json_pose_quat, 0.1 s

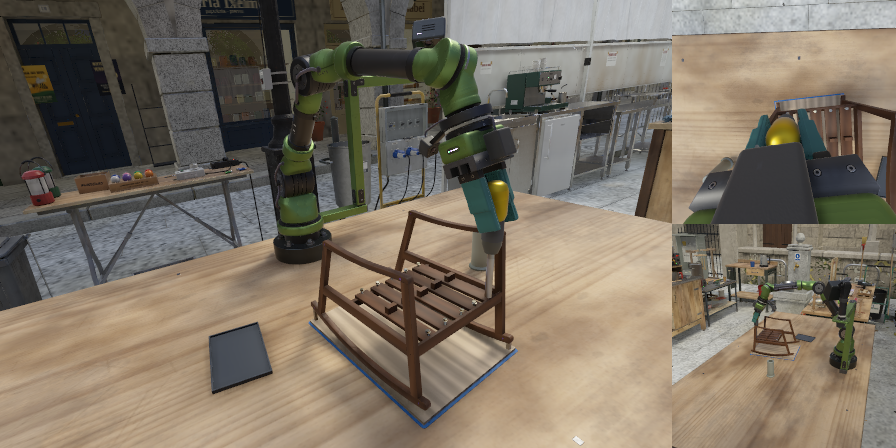R 572 81 238, 36 7 -93, 18 -98 -1, 39. Camera 871 -317 416, -84 41 -35, 47 88 -9
{"arm": {"position": [0.572, 0.081, 0.238], "rotation": [0.020, -0.978, -0.087, -0.188], "gripper": 0.039}}

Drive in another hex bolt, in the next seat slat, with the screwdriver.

{"arm": {"position": [0.572, 0.082, 0.238], "rotation": [0.020, -0.979, -0.087, -0.186], "gripper": 0.029}}
